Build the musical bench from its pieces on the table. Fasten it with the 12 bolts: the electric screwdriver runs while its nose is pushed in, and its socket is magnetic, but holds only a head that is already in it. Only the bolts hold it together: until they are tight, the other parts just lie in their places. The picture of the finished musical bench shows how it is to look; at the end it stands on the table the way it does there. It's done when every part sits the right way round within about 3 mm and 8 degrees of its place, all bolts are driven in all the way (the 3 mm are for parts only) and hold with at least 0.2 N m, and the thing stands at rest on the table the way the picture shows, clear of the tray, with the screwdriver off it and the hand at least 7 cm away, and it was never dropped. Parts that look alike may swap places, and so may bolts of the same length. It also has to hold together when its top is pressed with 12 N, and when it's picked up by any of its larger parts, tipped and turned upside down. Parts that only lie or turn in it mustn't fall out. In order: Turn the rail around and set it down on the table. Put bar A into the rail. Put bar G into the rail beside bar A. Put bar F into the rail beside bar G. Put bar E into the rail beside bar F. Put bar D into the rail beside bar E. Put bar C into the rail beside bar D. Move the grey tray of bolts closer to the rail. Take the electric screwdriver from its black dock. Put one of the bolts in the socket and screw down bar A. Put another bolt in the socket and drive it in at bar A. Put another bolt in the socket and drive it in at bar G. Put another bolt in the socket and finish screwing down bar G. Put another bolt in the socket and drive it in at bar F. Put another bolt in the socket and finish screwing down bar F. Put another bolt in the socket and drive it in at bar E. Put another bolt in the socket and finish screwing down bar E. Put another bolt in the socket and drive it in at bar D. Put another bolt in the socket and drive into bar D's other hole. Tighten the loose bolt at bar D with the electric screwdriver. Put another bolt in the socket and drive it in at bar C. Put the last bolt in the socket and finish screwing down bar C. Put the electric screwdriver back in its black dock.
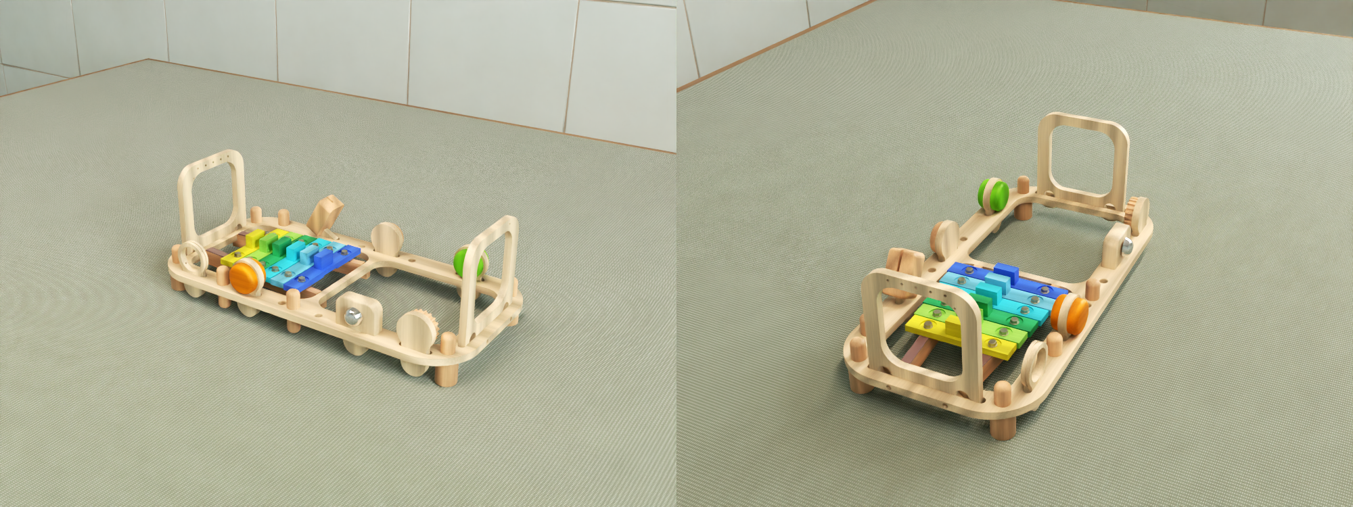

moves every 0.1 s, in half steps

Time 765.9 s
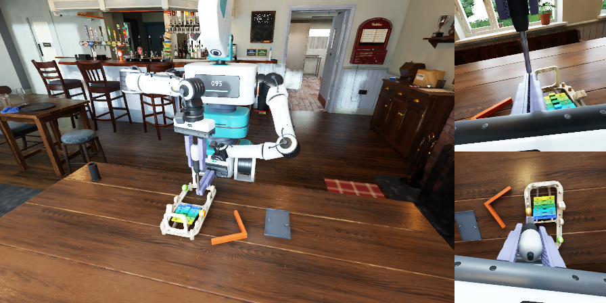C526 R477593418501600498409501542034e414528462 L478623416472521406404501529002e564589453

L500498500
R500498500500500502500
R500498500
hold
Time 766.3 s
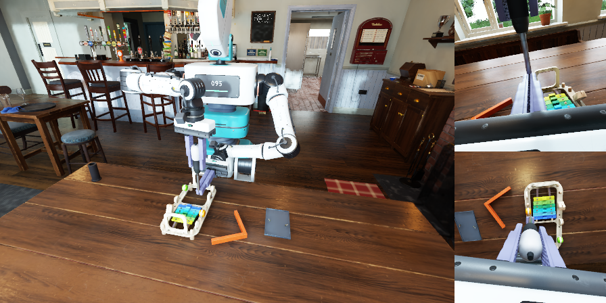C526 R477593418500600498409501542034e415528462 L478623416472521406404501529002e564589453

hold
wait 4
L500502500500500500523
R500496500
R500494500
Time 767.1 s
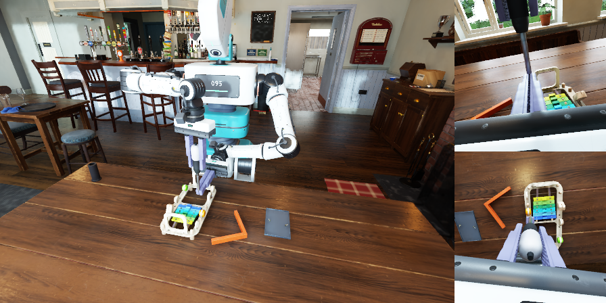C526 R477593418500600498409501542034e415528462 L478623415472521406404501529002e564589453

hold
hold
hold
hold
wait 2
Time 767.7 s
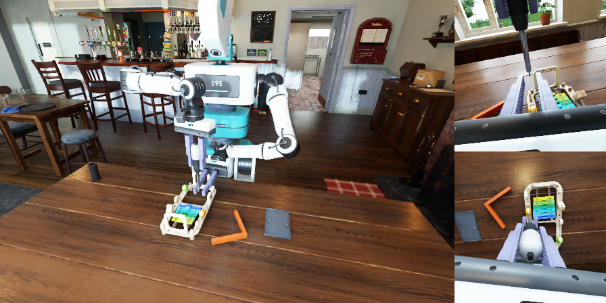C526 R477593418500600498409501542034e415528462 L478623415472521406404501529025e564589453

hold
hold
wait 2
R498498500 L504498513e496498499
R495496495500496500500 L507496532504498499500
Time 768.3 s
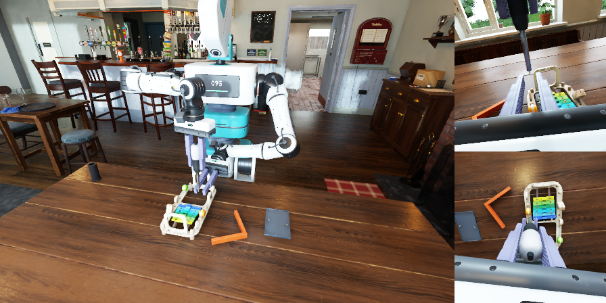C526 R477593417500600498409501541034e415528462 L479623418472521406404501529025e564589453

R487510502500486500500 L493506539521496496500
R479532517500476500500e472512507 L473524536544492489500
R476552522500474500500 L462534532560490484500
R478558521500476500500 L460536534562490482500
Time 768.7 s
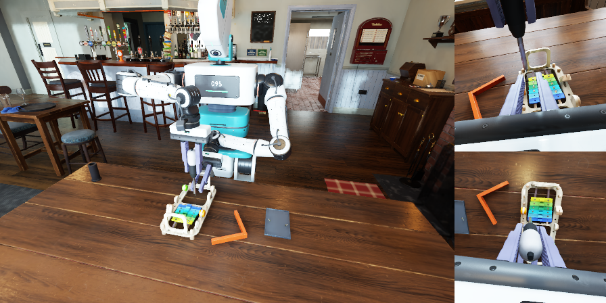C526 R472601421500600498403501525034e410531463 L473629426481555419403501523025e557591454

R487560514502482500500 L464540532558490484500
R495558507 L471546529549492488500
R499554504e498522500 L480554519532496493500
R502550502 L488560510
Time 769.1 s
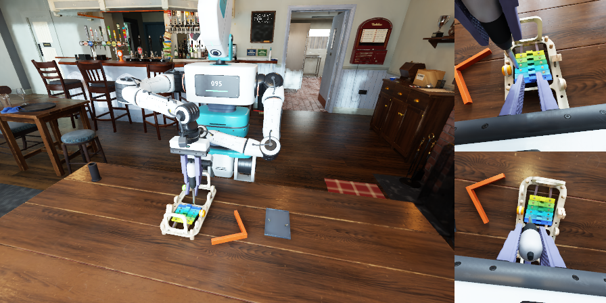C526 R471614422500600499402501520034e408537463 L468640432491578438402503518025e546593456

R502536500 L495558503502500500500
R500522500 L498548500500500500500
R500512500 L498532500
R500508500 L500518502
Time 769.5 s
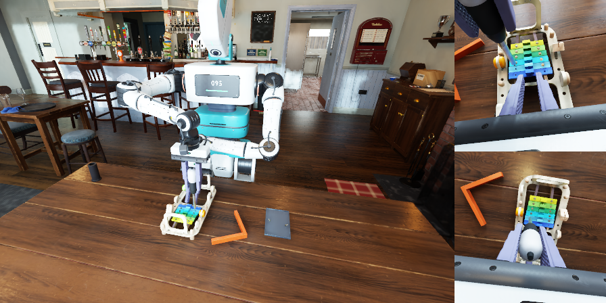C526 R471620422500600499402500520034e409541463 L467649432491578438402503518025e546596459

R500504500 L500510500
L500506498
L500504500
L500504500
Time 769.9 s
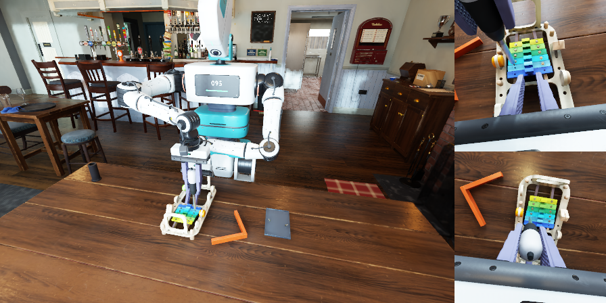C526 R471620422500600499402500520034e409541463 L467651432490578438402503518025e547596459

L502504500
hold
hold
hold
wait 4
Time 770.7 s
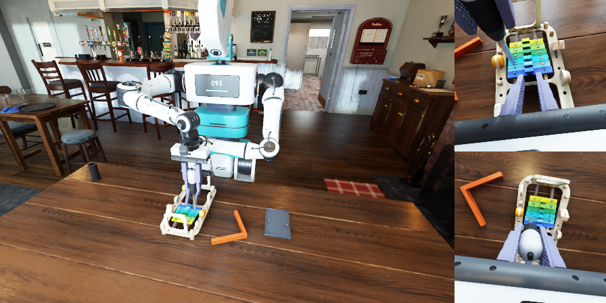C526 R471620422500600499402500520034e409541463 L467651432490578438402502518025e547596459

hold
hold
hold
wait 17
R501502504
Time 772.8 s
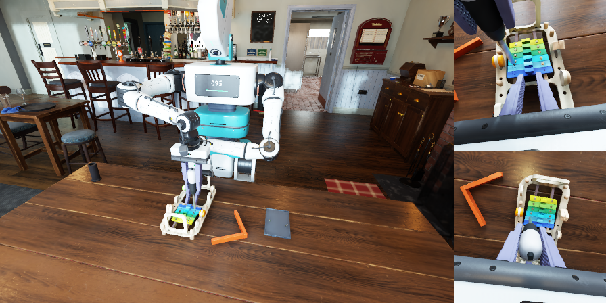C526 R471620422500600499402500520034e409541463 L467651432490578438402502518025e547596459

R501502506
R501502506
R501502504
R500504502
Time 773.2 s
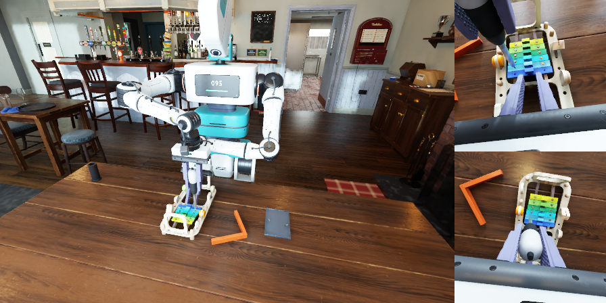C526 R472621424500600499402501520034e408541463 L467651432490578438402502519025e547596459

hold
R500502500
R500502500
R500502500
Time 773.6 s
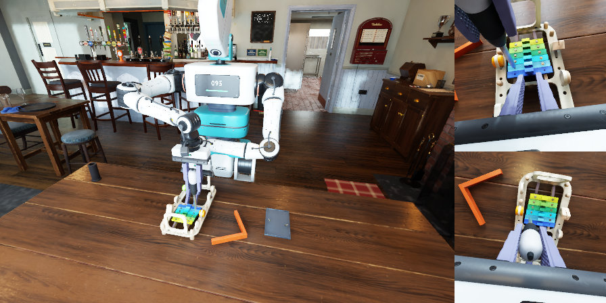C526 R471622424500600499402501520034e408542463 L467651432490578438402502519025e547596459

hold
R500500500
hold
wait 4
R500500498
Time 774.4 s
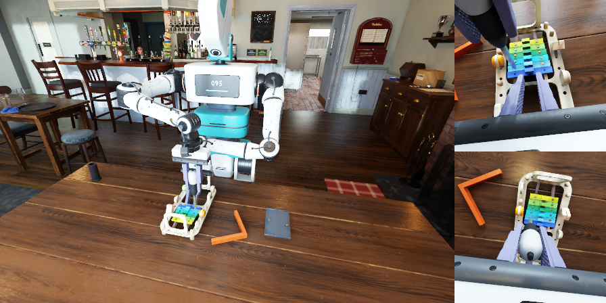C526 R471622424500600499402500520034e408542463 L467651432490578438402502519025e547596459

R500502498
R500502500
R500502500
R498502500
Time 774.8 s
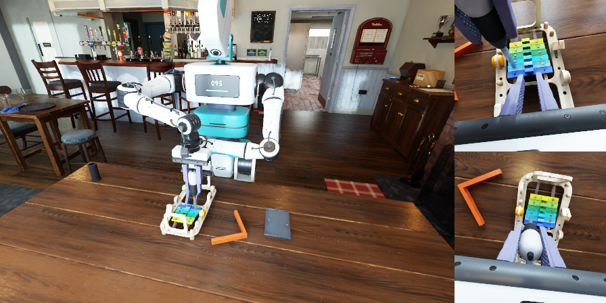C526 R471623424500600499402500520034e408542463 L467651432490578438402502519025e547596459

R500502500
R500502500
hold
hold
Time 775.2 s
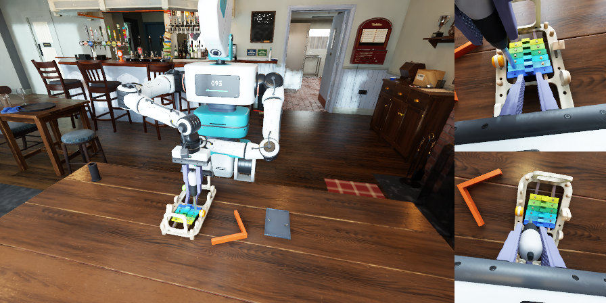C526 R471623424500600499402501520034e408543463 L467651432490578438402502519025e547596459

hold
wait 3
R500502500
R500504500
R500506500
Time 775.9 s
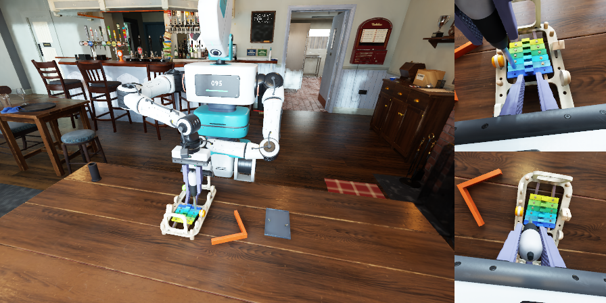C526 R471623424500600499402501520034e408543463 L467651432490578438402502519025e547596459

R500508500
R500510500
hold
R500508500
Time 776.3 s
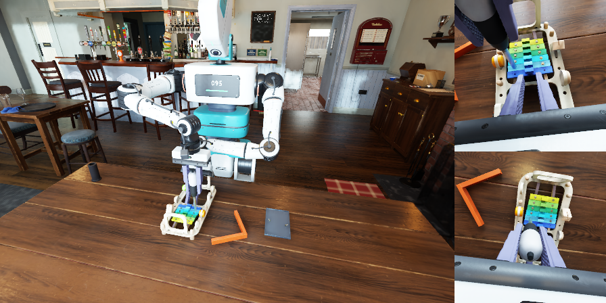C526 R471624424500600499402500520034e409543463 L467651432490578438402502519025e547596459

hold
hold
R500508500
hold
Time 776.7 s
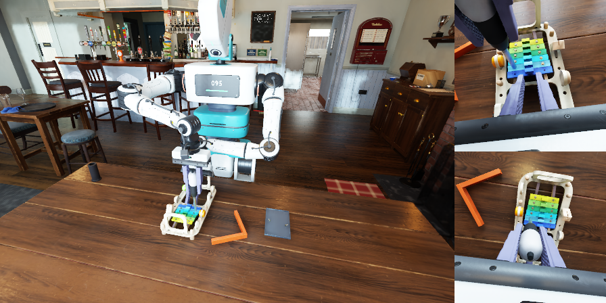C526 R471624424500600499402500520034e409543463 L467651432490578438402502519025e547596459

R498508500
hold
hold
R500508500
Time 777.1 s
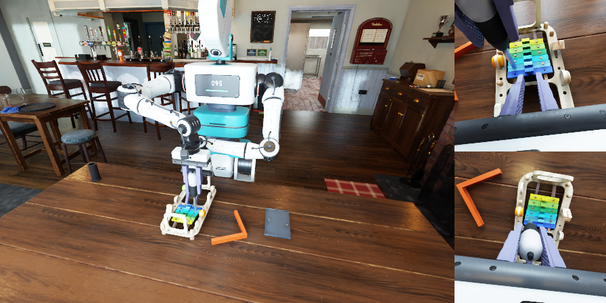C526 R471624424501600499402501520034e408543463 L467651432490578438402502519025e547596459

hold
R500508500
hold
hold
